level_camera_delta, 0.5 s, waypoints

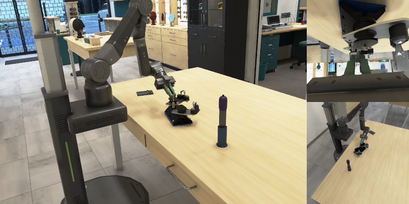R 72 498 1423, 37 51 -77, 90 1 44, 13. Base. Camera 619, -2 35 94, 100 7 0

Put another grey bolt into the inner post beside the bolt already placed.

R499501501499500499487 B500500500
